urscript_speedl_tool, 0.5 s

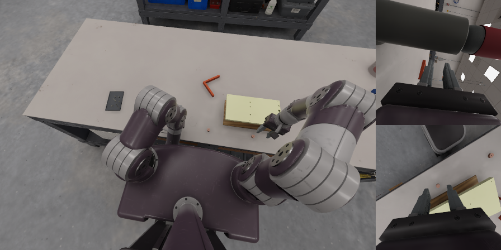R 377 714 268, -14 99 -3, -88 -11 47, 42. L -50 790 447, 15 -1 99, 0 -100 -1, 26. Base. Camera 874, 0 92 40, 100 0 0

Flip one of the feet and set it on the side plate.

speedl(in_tool([-0.002, 0.015, 0.062, -0.45, 0.23, 1.15]), a=5) # right
rq_move(149) # right
speedl(in_tool([0.001, 0.000, 0.002, 0.00, 0.00, 0.00]), a=5) # left
rq_move(184) # left
set_base([0.000, 0.000, 0.000])
